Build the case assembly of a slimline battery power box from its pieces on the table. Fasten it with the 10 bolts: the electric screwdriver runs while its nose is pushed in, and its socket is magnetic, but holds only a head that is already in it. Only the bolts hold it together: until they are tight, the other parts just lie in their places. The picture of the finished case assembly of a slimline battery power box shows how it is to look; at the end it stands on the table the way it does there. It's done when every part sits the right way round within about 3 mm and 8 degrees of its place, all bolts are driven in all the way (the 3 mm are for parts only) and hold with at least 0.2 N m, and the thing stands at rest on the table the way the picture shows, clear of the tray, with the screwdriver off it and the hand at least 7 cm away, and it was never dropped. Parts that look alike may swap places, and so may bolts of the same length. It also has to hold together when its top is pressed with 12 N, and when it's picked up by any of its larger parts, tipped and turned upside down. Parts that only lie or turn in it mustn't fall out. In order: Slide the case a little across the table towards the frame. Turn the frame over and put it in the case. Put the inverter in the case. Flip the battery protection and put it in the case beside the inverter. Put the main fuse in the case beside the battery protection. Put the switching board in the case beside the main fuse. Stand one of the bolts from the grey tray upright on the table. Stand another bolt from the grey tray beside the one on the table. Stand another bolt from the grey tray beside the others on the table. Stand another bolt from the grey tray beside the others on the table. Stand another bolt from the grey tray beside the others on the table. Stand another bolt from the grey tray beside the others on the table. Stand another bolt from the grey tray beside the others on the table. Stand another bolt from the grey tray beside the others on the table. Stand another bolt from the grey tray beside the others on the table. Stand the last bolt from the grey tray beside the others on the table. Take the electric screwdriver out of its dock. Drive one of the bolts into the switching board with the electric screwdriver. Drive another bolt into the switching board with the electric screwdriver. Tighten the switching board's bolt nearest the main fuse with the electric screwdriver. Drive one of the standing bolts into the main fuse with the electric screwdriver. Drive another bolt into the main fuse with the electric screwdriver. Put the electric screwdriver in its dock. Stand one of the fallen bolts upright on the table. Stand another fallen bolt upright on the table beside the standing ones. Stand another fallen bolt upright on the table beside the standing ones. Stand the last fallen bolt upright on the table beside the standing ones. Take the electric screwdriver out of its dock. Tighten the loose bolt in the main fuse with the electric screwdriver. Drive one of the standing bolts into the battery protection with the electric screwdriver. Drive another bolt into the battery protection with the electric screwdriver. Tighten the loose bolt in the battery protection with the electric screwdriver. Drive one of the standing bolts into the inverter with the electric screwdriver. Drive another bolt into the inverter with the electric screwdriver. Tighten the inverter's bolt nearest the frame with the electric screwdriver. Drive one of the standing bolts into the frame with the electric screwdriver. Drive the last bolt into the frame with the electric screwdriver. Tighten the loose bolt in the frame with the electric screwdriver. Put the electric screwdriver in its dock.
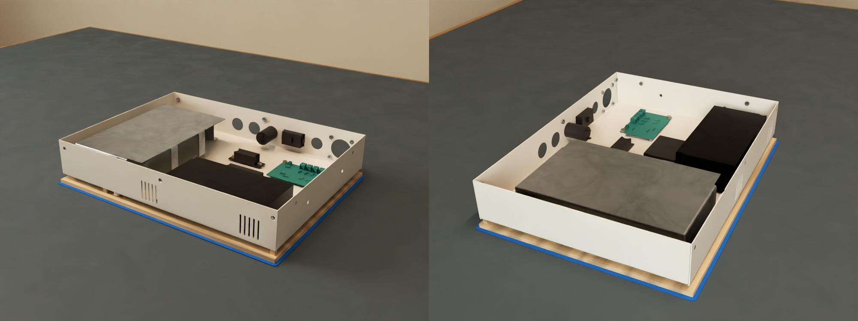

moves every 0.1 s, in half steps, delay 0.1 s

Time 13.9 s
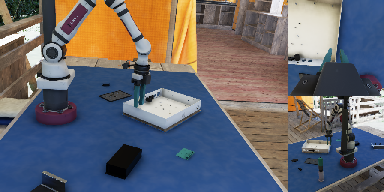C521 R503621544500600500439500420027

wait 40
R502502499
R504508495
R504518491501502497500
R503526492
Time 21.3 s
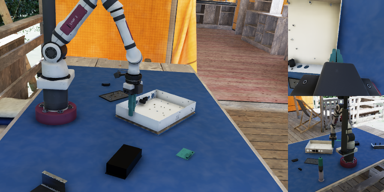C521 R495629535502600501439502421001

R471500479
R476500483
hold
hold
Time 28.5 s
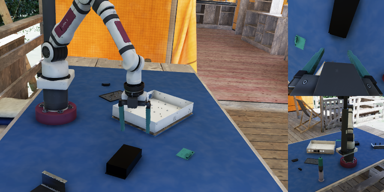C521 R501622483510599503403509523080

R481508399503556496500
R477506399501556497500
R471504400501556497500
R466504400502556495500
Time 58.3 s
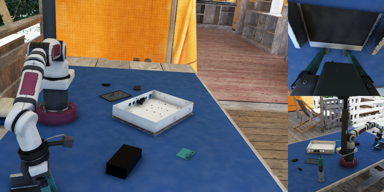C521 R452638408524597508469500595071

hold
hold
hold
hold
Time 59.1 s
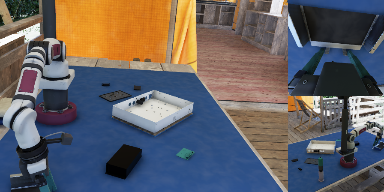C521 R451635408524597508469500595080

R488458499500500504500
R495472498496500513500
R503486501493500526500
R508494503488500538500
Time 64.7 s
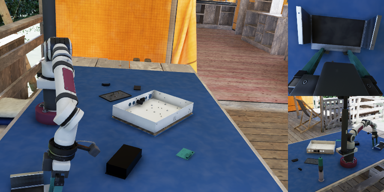C521 R450638407482598494470500595080

hold
hold
R500500500500500500460
R500500500500500500460
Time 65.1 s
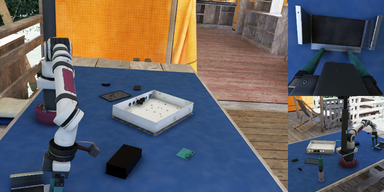C521 R450638407482598494469501595080

R500500500500500500460
R500500500500500500490
R500500500500500500490
R500500500500500500490
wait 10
R500496500
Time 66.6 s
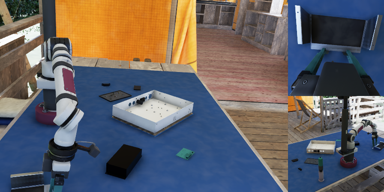C521 R450638407482598494470501595071

R500490500
R500482500
R500478500
R500484500
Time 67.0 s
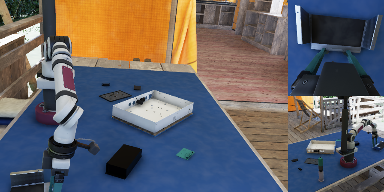C521 R450636407483598494470500595071

hold
hold
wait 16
R500496500
R500490500
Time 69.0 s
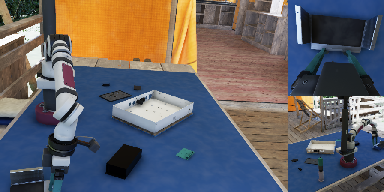C521 R450635407483598494470500595071

R497478504501500497500
R494460510504500491500
R487446523511500478500
R477442539516500462500
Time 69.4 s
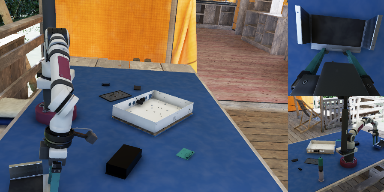C521 R449628409489599496469500595071

R474446550519500454500
R473450552522500450500
R475454551521500449500
R473460552521500449500
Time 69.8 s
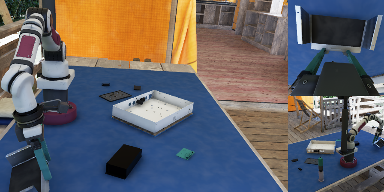C521 R444617420525596510469498595071

R474464554519500450500
R474468554518500448500
R475472556518500448500
R477476555518500448500
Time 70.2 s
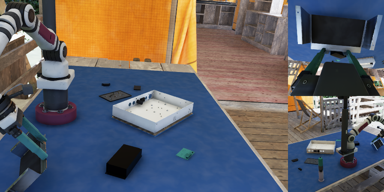C521 R439610432560577522468498595071

R477478555517502446500
R476482553517502446500
R478492550516500449500
R483504545513500455500
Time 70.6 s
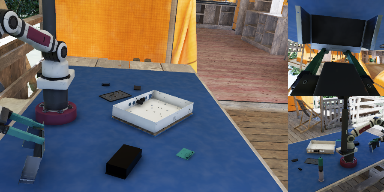C521 R434606444585544528469499595071

R488514533510500468500
R496522518505500484500
R498520505502500495500
hold
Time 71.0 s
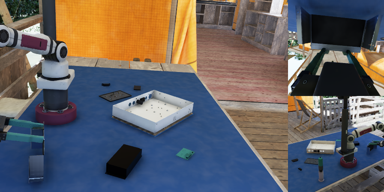C521 R432609449592524529470500595071

R500500500
hold
hold
hold
R500500500501500497500
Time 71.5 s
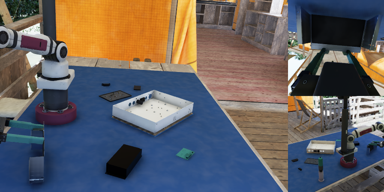C521 R432610449592524530470500595071

hold
hold
R500498500
hold
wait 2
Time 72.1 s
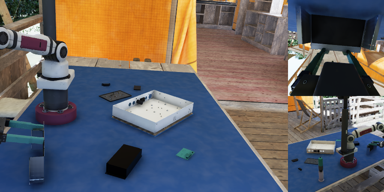C521 R432609449593523530470500595071

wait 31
R500502500
R500506500
R500508500
R500506500
hold
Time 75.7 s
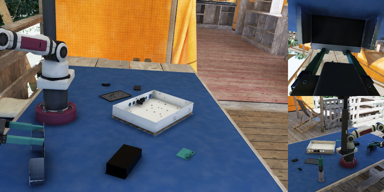C521 R432611449593523530470500595071

R500502500
hold
R500502500
R500498500
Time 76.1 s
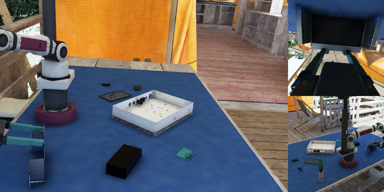C521 R432611449593523530470500595071

hold
hold
R500500500
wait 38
R500500500500500500514
hold
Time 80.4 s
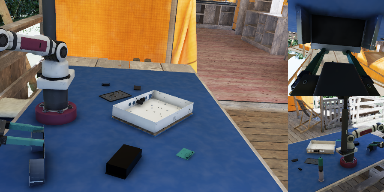C521 R432611449593523530470500595071

hold
hold
R493498499
R481494494
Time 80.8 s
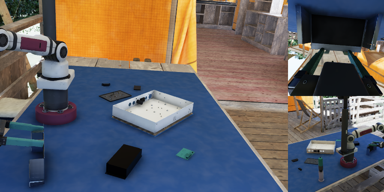C521 R432611449593523530470500595080

R468492490
R457488486
R466484495500496500500
R488476511497486504500
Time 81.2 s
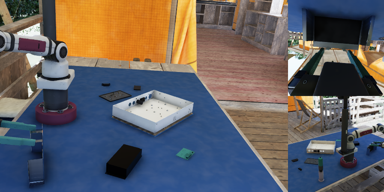C521 R425609447593523530470500595080

R508474532496474509500
R522480551493460513500
R525490561491450514500
R521498561491446514500
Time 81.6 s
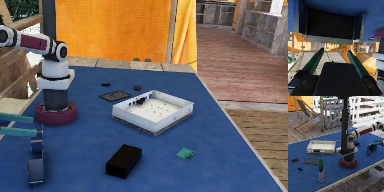C521 R425605454584530545453500588080

R513502559491446514500
R506506555490446512500
R502506551489444510500
R495504547491444509500
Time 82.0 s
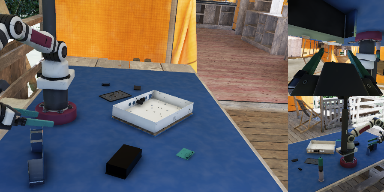C521 R428605466557542571422500563080

R488502542493444508500
R485500535492444506500
R483502527494444505500
R480502522494444505500
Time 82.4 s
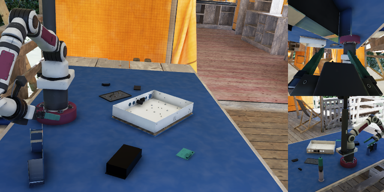C521 R425605475522549584404498526080

R478500514496444505500
R479498507496446505500
R479496499497446504500
R481494494496444502500
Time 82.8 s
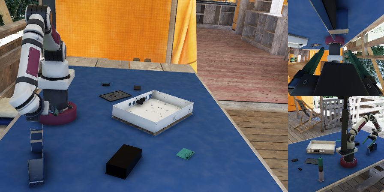C521 R420605478480553582402494480080

R482494487498444501500
R485492481499446503500
R488492477500446504500
R492492472502446504500
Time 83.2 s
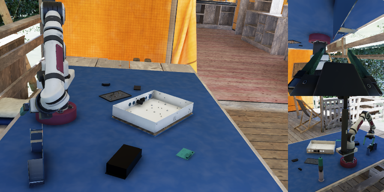C521 R416603474447553566419492442080

R499490469502446504500
R504490464502444504500
R509492461504444503500
R516492458504446503500
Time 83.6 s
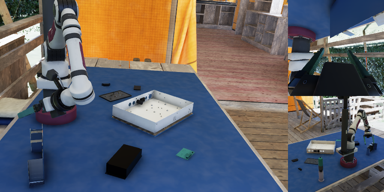C521 R416601467425551543446492416080

R521492458505446504500
R528496458505446504500
R534500457505446506500
R539502457505446506500
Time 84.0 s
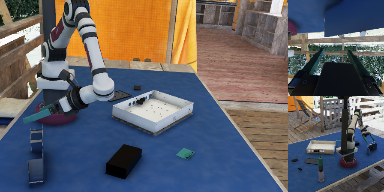C521 R421600458413547511485495401080

R543510462505450506500
R543522466504456507500
R529528474503468505500
R505524484503482501500
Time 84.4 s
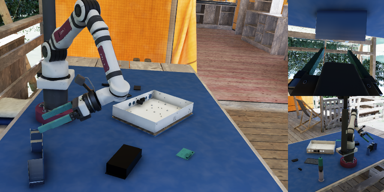C521 R431602449412542479522499403080

R494516492
R495508498499498498500
hold
hold
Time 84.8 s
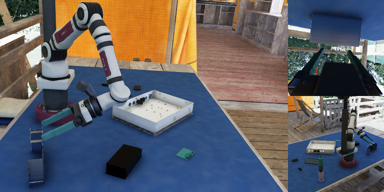C521 R431606447413542473530500405080

hold
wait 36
R489506501
R475514504
R469518501
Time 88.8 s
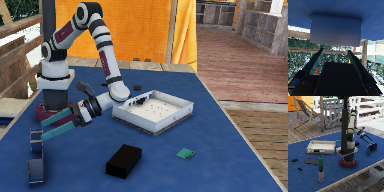C521 R431607447414542472530500405080

R469520493
R476518492
R484516495
R494510497
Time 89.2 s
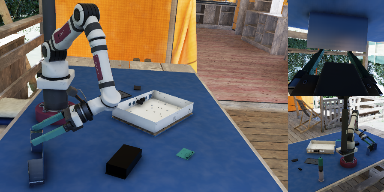C521 R424611446414542472530500405080

hold
R500500500
R500500500500500500460
R500500500500500500460
R500500500500500500460
